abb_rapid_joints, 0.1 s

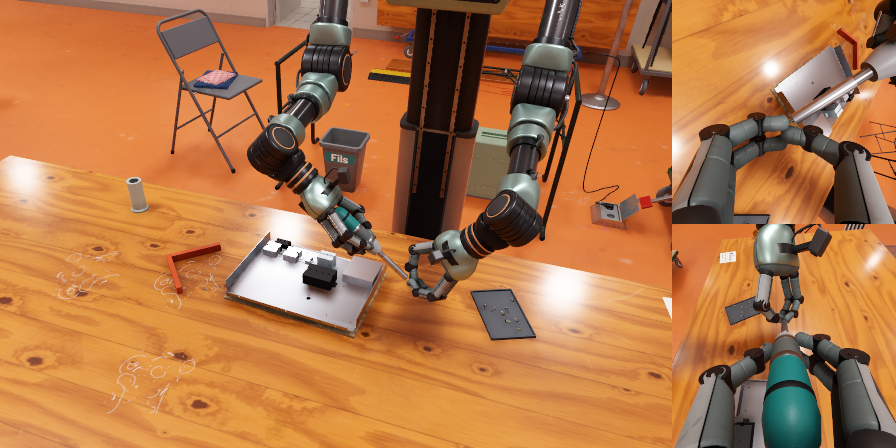R joints 23 -4 65 47 -86 -1, 541 -29 240, 1 76 -65, 100 -1 0, 19, tips 0 -18 145, 12 19 146, -12 16 146. L joints 26 -3 51 39 -79 44, 538 63 161, 0 -64 -77, -62 -60 50, 0, tips 0 6 129, 12 -4 130, -12 -3 130. Torso joints 932. Base. Camera 1317 167 827, -78 -26 -57, -32 95 2
T_ROB_R: MoveAbsJ [22.7,-3.5,64.6,46.7,-86.3,-0.7], vmax, fine, tool0;
T_ROB_R: g_MoveTo 18.7;
T_ROB_R: Set_thumb [0.0,-17.9,144.8];
T_ROB_R: Set_index [11.5,19.4,146.1];
T_ROB_R: Set_middle [-11.5,16.4,145.7];
T_ROB_L: MoveAbsJ [25.6,-2.6,51.0,38.5,-78.5,43.8], vmax, fine, tool0;
T_ROB_L: g_MoveTo 0.0;
T_ROB_L: Set_thumb [0.0,5.6,129.0];
T_ROB_L: Set_index [11.5,-3.5,130.4];
T_ROB_L: Set_middle [-11.5,-3.4,130.5];
Set_torso [932.0];
Set_base [0.0,0.0,0.0];

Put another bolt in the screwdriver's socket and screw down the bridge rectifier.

T_ROB_R: MoveAbsJ [22.4,-3.1,66.0,46.9,-87.2,25.5], vmax, fine, tool0;
T_ROB_R: g_MoveTo 3.9;
T_ROB_R: Set_thumb [0.0,6.1,133.8];
T_ROB_R: Set_index [11.5,-3.6,137.1];
T_ROB_R: Set_middle [-11.5,-1.4,138.1];
T_ROB_L: Set_thumb [0.0,4.6,128.8];
T_ROB_L: Set_index [11.5,-2.7,130.1];
T_ROB_L: Set_middle [-11.5,-2.1,129.9];
